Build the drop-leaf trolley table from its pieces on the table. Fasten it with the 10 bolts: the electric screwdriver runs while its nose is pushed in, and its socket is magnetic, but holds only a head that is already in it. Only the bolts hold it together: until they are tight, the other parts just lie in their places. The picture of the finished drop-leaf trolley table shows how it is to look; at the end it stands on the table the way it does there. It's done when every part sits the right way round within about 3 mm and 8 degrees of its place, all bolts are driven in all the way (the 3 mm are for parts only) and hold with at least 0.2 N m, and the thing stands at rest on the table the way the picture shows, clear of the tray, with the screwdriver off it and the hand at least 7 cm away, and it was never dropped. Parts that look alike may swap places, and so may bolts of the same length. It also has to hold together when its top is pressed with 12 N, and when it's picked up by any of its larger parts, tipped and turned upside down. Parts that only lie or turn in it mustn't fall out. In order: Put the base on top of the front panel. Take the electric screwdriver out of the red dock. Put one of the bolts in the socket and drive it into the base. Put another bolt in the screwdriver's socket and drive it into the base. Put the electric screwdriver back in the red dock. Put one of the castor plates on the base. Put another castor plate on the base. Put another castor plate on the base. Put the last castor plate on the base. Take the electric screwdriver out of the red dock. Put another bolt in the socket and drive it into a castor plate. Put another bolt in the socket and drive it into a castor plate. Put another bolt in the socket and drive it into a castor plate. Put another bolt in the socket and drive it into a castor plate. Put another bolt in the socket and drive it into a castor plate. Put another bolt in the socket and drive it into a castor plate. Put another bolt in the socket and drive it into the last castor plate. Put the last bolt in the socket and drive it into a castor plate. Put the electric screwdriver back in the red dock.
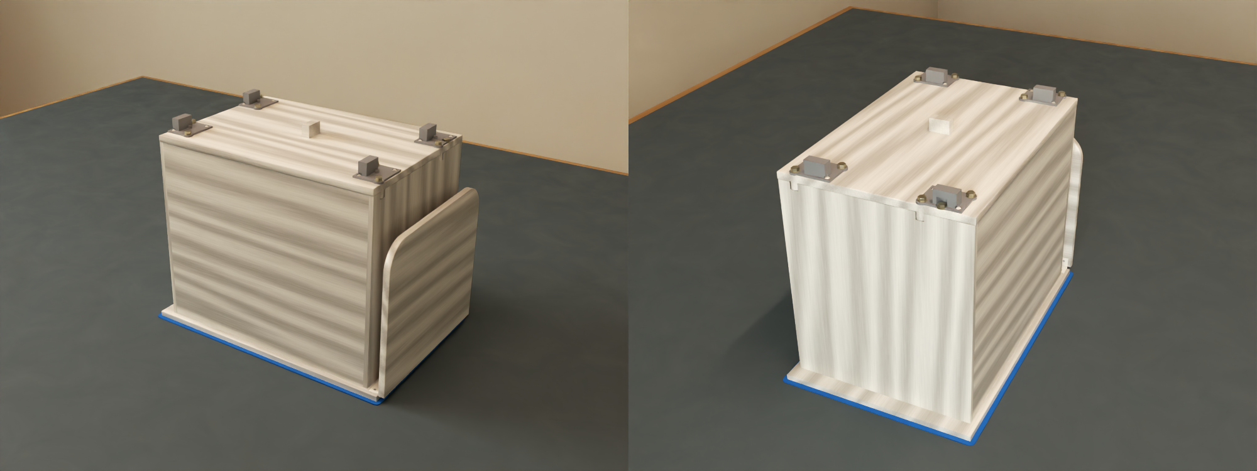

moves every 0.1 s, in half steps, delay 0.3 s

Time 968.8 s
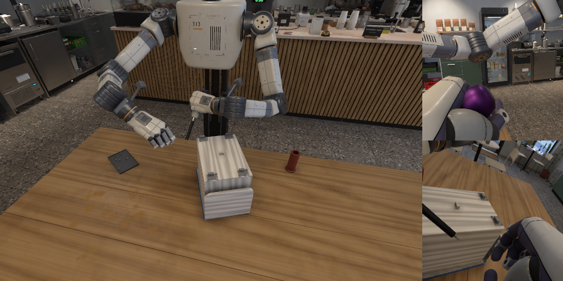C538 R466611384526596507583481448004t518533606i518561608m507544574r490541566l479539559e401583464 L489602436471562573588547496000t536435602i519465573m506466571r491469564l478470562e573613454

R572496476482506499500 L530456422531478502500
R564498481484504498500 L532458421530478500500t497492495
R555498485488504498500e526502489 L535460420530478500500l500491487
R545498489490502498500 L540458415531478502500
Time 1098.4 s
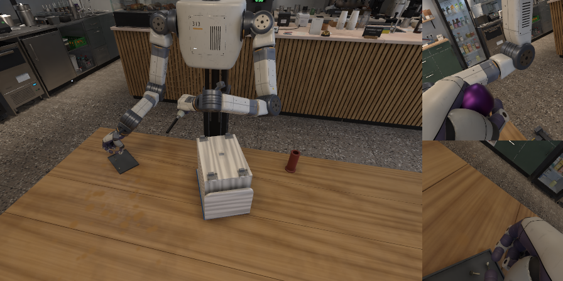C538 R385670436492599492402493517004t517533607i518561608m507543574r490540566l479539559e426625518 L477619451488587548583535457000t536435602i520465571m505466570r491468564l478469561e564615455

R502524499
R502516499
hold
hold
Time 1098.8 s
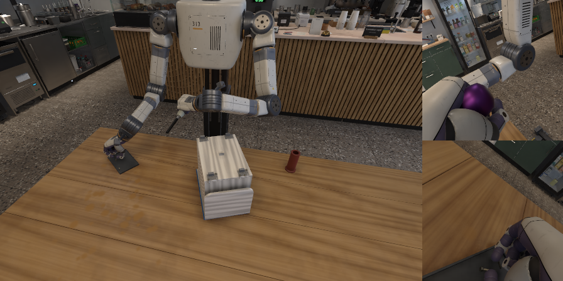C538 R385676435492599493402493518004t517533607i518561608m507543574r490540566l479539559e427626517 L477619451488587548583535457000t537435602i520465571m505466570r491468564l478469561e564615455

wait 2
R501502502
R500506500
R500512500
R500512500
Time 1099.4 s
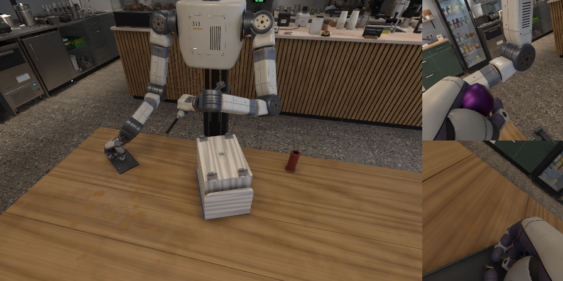C538 R385677435492599492402493518004t517533607i518561608m507543574r490540566l479539559e427626517 L477619451488587548583535457000t537435602i520465571m505466570r491468564l478469561e564615455

R500510500t500499500
R498508501 Li501493482
R498506501t501498501
R498504501t501498502i500501500
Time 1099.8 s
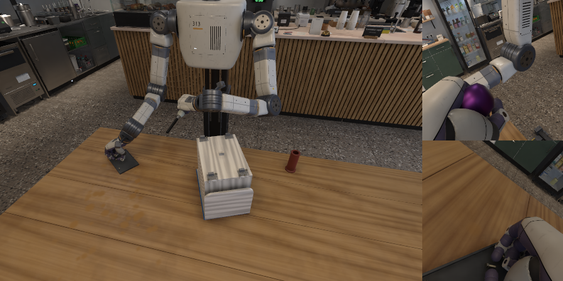C538 R385678435492599492402493518003t517534605i518561608m507543574r490540566l479539559e427626517 L477619451488587548583535457000t537435602i520465571m505466570r491468564l478469561e564615455

hold
Lt497495497
Rt501500501i500498499
Rt501503499i501496498m500500498r500500499l500500499
Rt501504499i501495498m500500497r500500497l500500497
Rt501505498i501495498m500500497l501500497
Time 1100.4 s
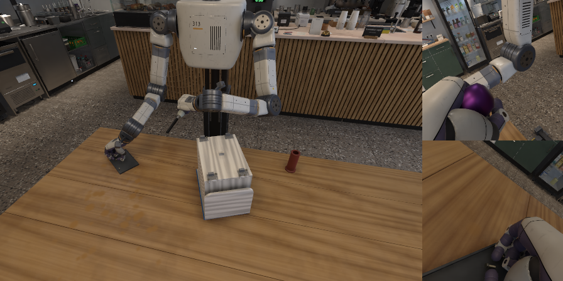C538 R385678435492599492402494518004t517534606i518561608m507544574r490540566l479539559e427626517 L477619451488587548583535457000t536435602i519465571m505466570r491468564l478469561e564615455

Rt500504499m500500497r500500497
R500504500i500497499m500500497r500500497l501501497 Li502493482l500491489
Rt500501501i500499501m500500497
Rt500502500i500498500m500500497r500500497
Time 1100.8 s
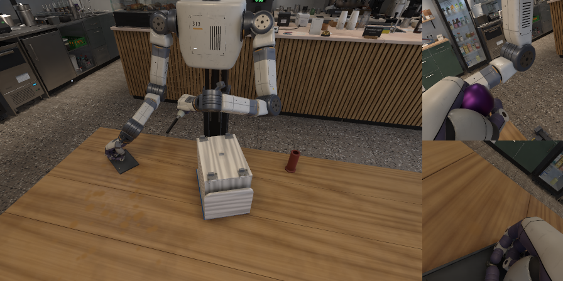C538 R385678435492599492402494518000t518539604i519555605m507544571r490540563l479539556e427626517 L477619451488587548583535457000t536435602i519465571m505466570r491468564l478469561e564615455

Rm500500497r500501497l500500498
R498504501t500503500i500497499m500500497l500500498
Rm500500497r500501498
Rt500501501i500499500l500501499
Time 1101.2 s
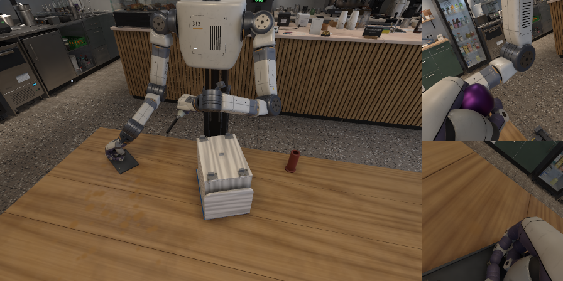C538 R385679435492599492402493518000t518540604i519554606m507544567r490540559l479540554e427626517 L477619451488587548583535457000t536435602i520465571m505466570r491468564l478469561e564615455

Rm500501499r499501499
R499506503m500501501r499501501l500501501
Ri500498500m500500502
hold
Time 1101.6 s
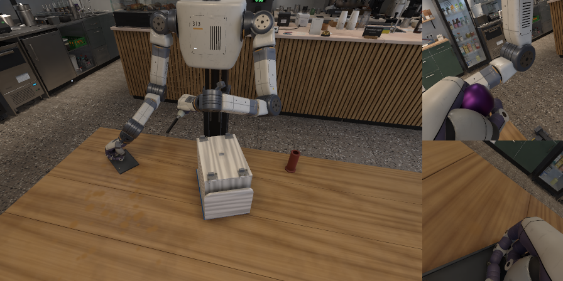C538 R385678435492599492402493518000t518541604i519554606m507544564r490541557l479541552e427626517 L477619451488587548583535457000t536435602i520465571m505466570r491468564l478469561e564615455

Rr500500501l500500501 Lt498496498
Rm500500501
R501506502
hold
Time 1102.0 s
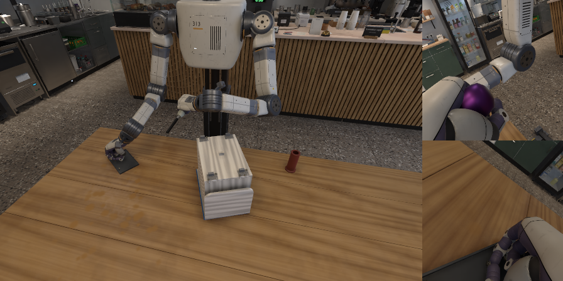C538 R385678435492599492402493518000t518540604i519554607m507544566r490542559l478541554e427626517 L477619451488587548583535457000t536435602i520465571m505466570r491468564l478469561e564615455

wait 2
R501502502m499500501r500499501l501499501 Lm502489487l500491488
R501500502m499500502
R500494500t500502500i500498499r500499502l501499502
R500488500m500500502
R500484500i500497499
R498484501t501503499i501496498
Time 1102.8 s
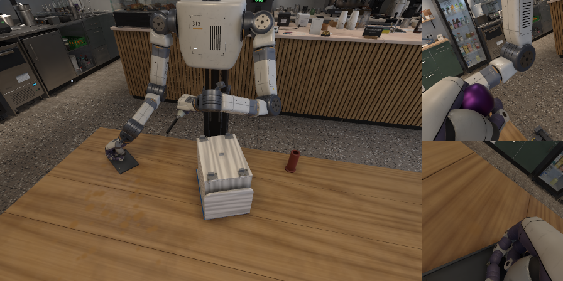C538 R385678435492599492402493518000t518540605i519554607m506544568r490541560l479540555e428626517 L477619451488587548583535457000t536435602i520465571m506466570r491468564l478469561e564615455

R498490501
Rt501505498i501495498m500500499r500501499l500500499 Lm501489486
R500498500i501495497
Rt501506497i501494497r500501498l500501499
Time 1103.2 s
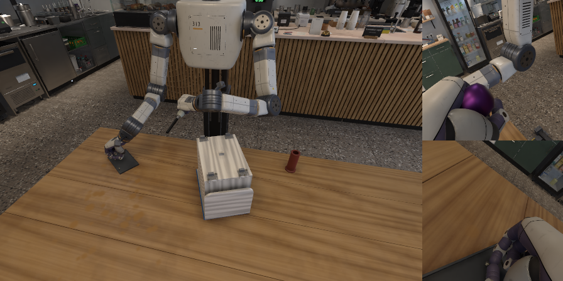C538 R385675435492599492402493518000t518540605i519554607m506544569r490541561l479540556e427626517 L477619451488587548583535457000t536435602i520465571m506466570r491468564l478469561e564615455

Rt501507496i501493496m500500499l500501499
Rm500501498
R500498500t501508495i502492495r500500499l500500499
R500486500t501509495r500500499
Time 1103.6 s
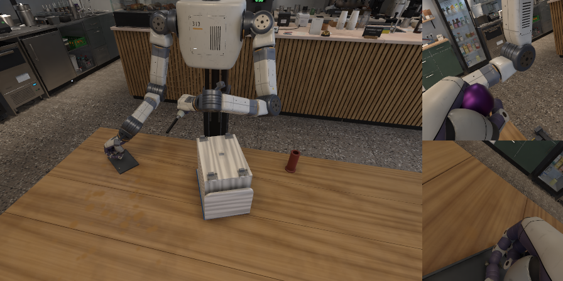C538 R385675435492599492402493518000t518541606i519553607m506544568r490542560l479540555e427626517 L477619451488587548583535457000t536435602i520465571m505466570r491468564l478469561e564615455

R500474500499498498500i501491494m500500499r500500498l500500499
R500466500499494498500t501510494m500500498r500501498l500501499
R503468501499488498500t503509495
R506470499500478496500t505506496i501494496m500500499
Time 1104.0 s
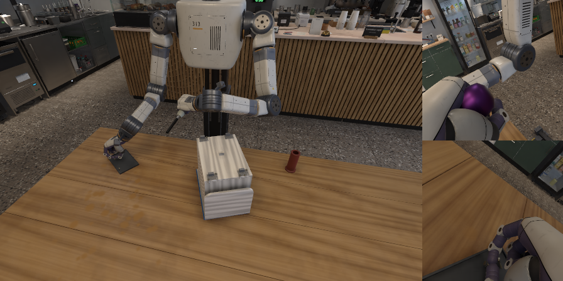C538 R385673435492599492402494518000t517541606i524552607m506545566r490542559l478540554e427626517 L477619451488587548583535457000t536435602i520465571m505466570r491468564l478469561e564615455

R509474496499472494500t505503499i501497498m500500501r500499501l501499501 Li502493481
R512478493498470494500m500499503r500499502l501499502
R518482492498470494500m500499504r500499503 Lt497495497
R522480491499468494500t502504498i500496498l500499502e476492519
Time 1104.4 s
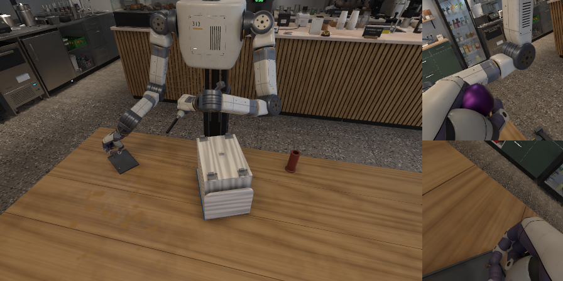C538 R386667435495600491400496507000t515541605i519553608m506545564r490543557l478541553e424625521 L477619451488587548583535457000t536435602i520465571m505466570r491468564l478469561e564615455

R525480487499468494500t501505497
R527482486499470494500i501495497
R530484485498470494500t501506497l501501499
R530484485498470494500t501507496i501494496m500501499r500500499
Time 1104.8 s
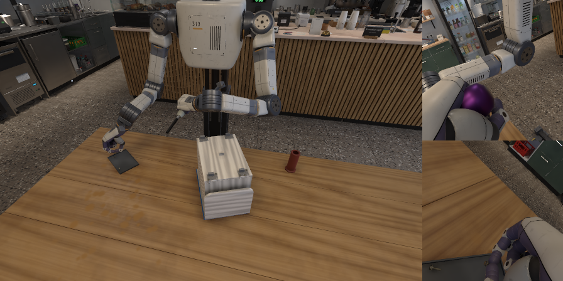C538 R390663433501600490401500485000t519541606i519553608m506543568r490541560l478540555e420624525 L477619451488587548583535457000t536435602i520465571m505466570r491468564l478469561e564615455

R532484484498470494500i501493496
R534484483499470494500t501508495m500500498l500500499
R534484483499468494500r500500499
R533484481499468494500t501509494i501492495m500500498r500501498l500500499
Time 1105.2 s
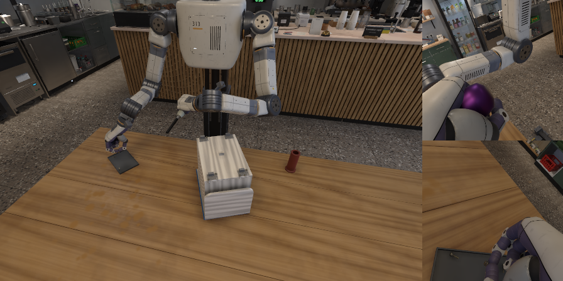C538 R396660430507599490406503465000t519541606i519553608m506544568r490541560l479541554e417623527 L477619451488587548583535457000t536435602i520465571m505466570r491468564l478469561e564615455

R532484482499470494500t501510494i501491494
R530482485498470494500l500501499e475490498
R529482486498470494500t501511493i502490494m500500499r500500499l500501499 Lt498496498
R529482486499468492500i501489493
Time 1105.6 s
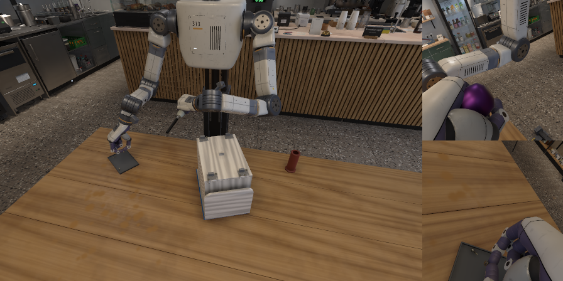C538 R404657426513599492416507446000t519541606i519553608m506544566r490542559l479540553e414622526 L477619451488587548583535457000t536435602i520465571m505466570r491468564l478469561e564615455

R527482486499470492500t501512492m500501498r500501498l500500499
R527482486499470494500
R524482485498470494500l500500499
R526482485498470494500m500500499
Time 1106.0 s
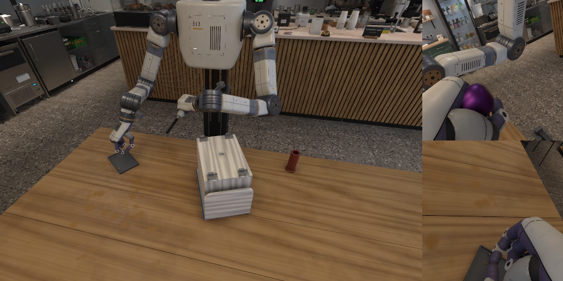C538 R410653423519598495430509429000t518541606i519553608m506544565r490542558l478541552e409620525 L477619451488587548583535457000t537435602i520465571m505466570r491468564l478469561e564615455

R525482487499470494500
R525482487499470494500
R527482486499468494500
R527482486499468494500
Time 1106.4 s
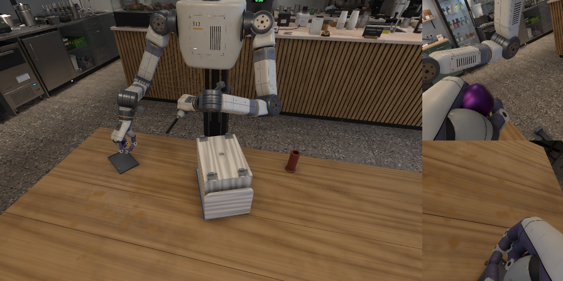C538 R415649420523597498447511416000t518541606i519553608m506545563r490543556l478541551e405617523 L477619451488587548583535457000t537435602i520465571m505466570r491468564l478469561e564615455

R527480486499470494500
R526480485497470493500
R526482485497470493500
R524482485499470494500
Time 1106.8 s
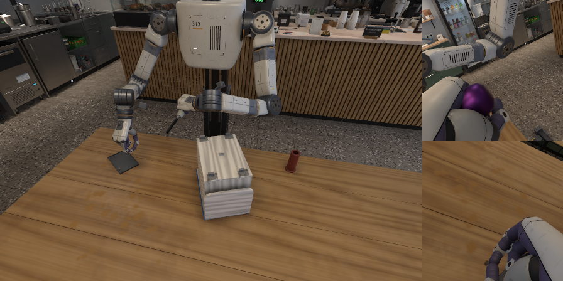C538 R421646418527596504467513406000t518541606i519553608m506545563r490543556l478541551e401615519 L477619451488587548583535457000t537435602i520465571m505466570r491468564l478469561e564615455

R527482486499468494500
R527480486499468494500
R527482486499470494500
R525482487499470494500
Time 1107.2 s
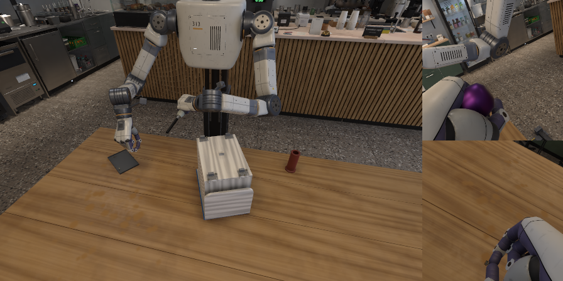C538 R426642415529595509488513402000t518541606i519553608m506545563r490543556l478541551e399613513 L477619451488587548583535457000t537435602i520465571m505466570r491468564l478469561e564615455

R525482487498470494500
R526480485498470494500 Li501493482
R530480483499470494500
R532480484499470494500
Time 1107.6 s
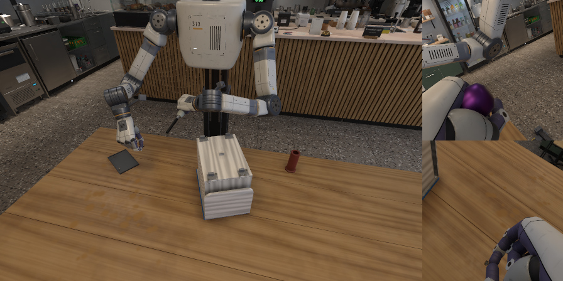C538 R431638413531594515510512401000t518541606i519553608m506545563r490543556l478541551e398611507 L477619451488587548583535457000t537435602i520465571m505466570r491468564l478469561e564615455

R532480484499470494500
R530480483499470494500
R530480483499470494500
R532480482498470494500
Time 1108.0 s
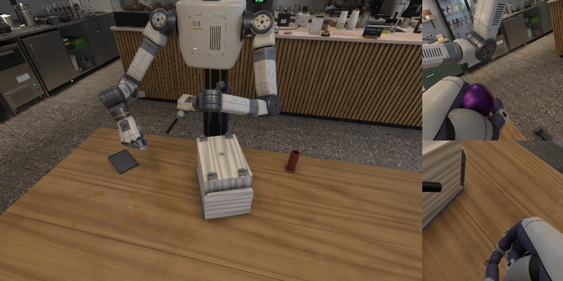C538 R437635410531593521531511406000t518541606i519553608m506545563r490543556l478541551e398609499 L477619451488587548583535457000t536435602i519465571m505466570r491468564l478469561e564615455

R532480482498470494500 Lt497495497
R532480482499468494500 Li502493482
R528480484499470494500
R529480486499470494500
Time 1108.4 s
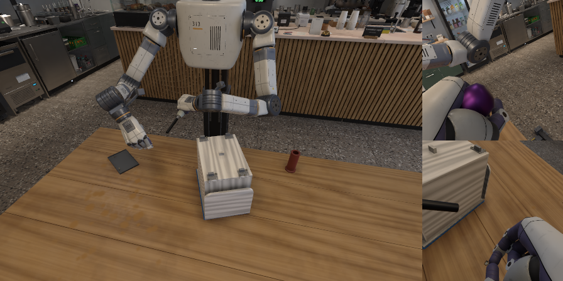C538 R444630406529592526550508414000t518541606i519553608m506545563r490543556l478541551e401606490 L477619451488587548583535457000t536435602i519465571m505466570r491468564l478469561e564615455

R529480486498470494500
R527480486498470494500
R525482487499470494500
R522484491499470494500
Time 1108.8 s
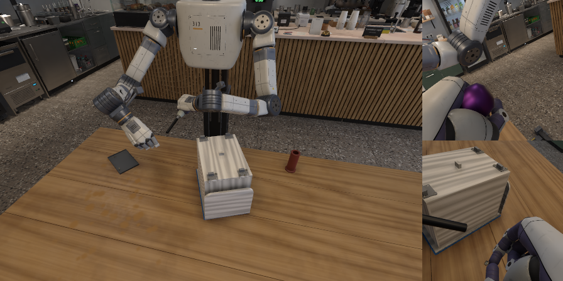C538 R449627404527591532568505427000t518541606i519553608m506545563r490543556l478541551e404603480 L477619451488587548583535457000t536435602i520465571m505466570r491468564l478469561e564615455

R518486492499472494500
R515490496498476496500
R513490499498482496500
R511492506499488498500
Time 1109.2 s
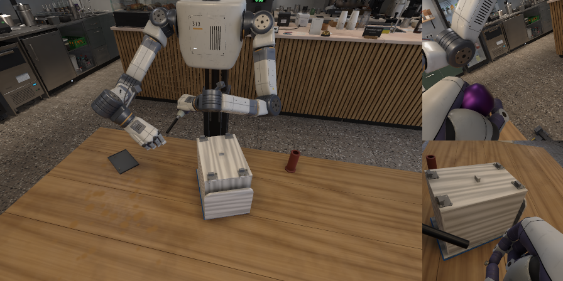C538 R454623401524590536582502443000t518541606i519553608m506545563r490543556l478541551e408599472 L477619451488587548583535457000t536435602i520465571m505466570r491468564l478469561e564615455

R510492513 Lr499490492
R510492519
R509494522 Lt498496498
R506496515
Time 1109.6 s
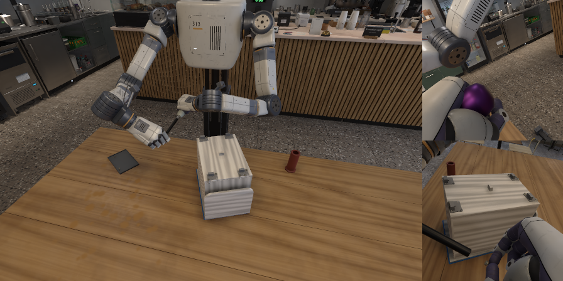C538 R456621402521590538588500453000t518541606i519553608m506545563r490543556l478541551e410598470 L477619451488587548583535457000t536435602i520465571m505466570r491468564l478469561e564615455

R502498506
hold
Lm501490486
hold
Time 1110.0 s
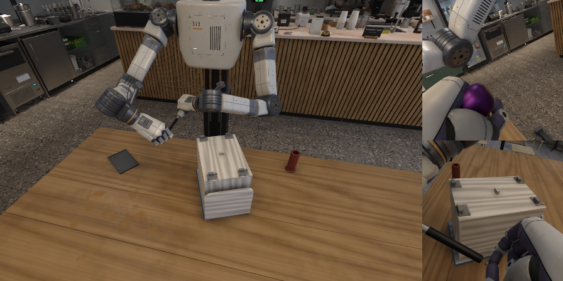C538 R458620405521590538588500453000t518541606i519553608m506545563r490543556l478541551e409599472 L477619451488587548583535457000t536435602i520465571m505466570r491468564l478469561e564615455

Rt501513491
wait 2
R500498500
R501496502
R502494504
R502496506
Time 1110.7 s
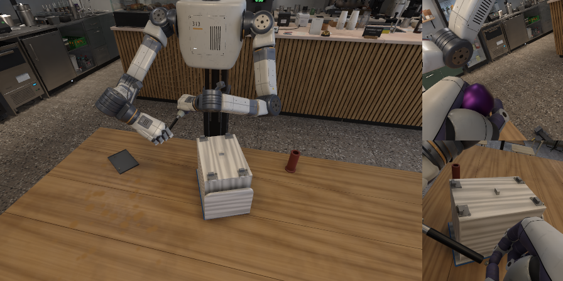C538 R458620405521590538588500453000t518541606i519553608m506545563r490543556l478541551e409599472 L477619451488587548583535457000t536435602i520465571m505466570r491468564l478469561e564615455

R502498506
R502498504
R503498503
hold
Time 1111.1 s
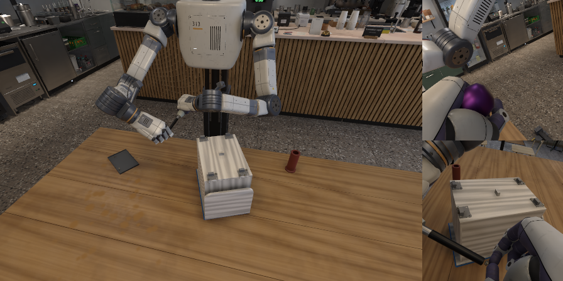C538 R458619406521590538588500453000t518541606i519553608m506545563r490543556l478541551e409600472 L477619451488587548583535457000t536435602i520465571m505466570r491468564l478469561e564615455

R503502503i502489494
hold
R501500502
R498496501
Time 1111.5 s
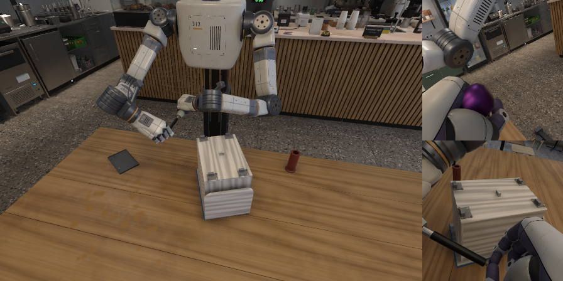C538 R459619406521590538588500452000t518541606i519553608m506545563r490543556l478541551e409600472 L477619451488587548583535457000t536435602i520465571m505466570r491468564l478469561e564615455

R496492502
Ri501489493
R500496500
R504502498 L502500499
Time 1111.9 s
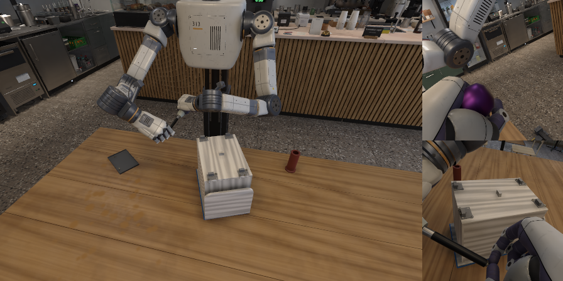C538 R459619406521590538588500453000t517541606i520553608m506545563r490543556l478541551e409600473 L477619451488587547583535457000t536435602i520465571m505466570r491468564l478469561e564615455

R506506499 Lm502489486
R501504502 Lt498495497
R495500504
R496498502
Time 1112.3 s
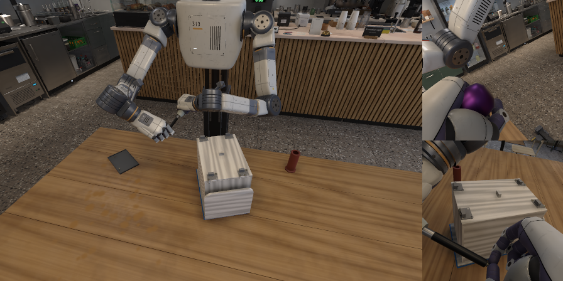C538 R459619406521590538588500453000t517541606i520553608m506545563r490543556l478541551e409600472 L477619451488587547583535456000t536435602i520465571m505466570r491468564l478469561e565615455

R500496500
R504498505t503513491
R507498510
R507498512
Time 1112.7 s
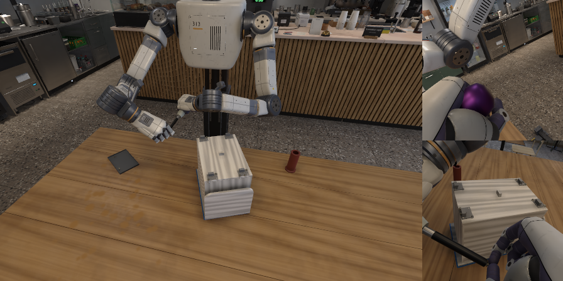C538 R459619406521590538588500452000t517541606i520553608m506545563r490543556l478541551e409600473 L477619451488587547583535456000t537435602i520465571m506466570r491468564l478469561e564615455

R508498514
hold
R504502509
Lt497495498
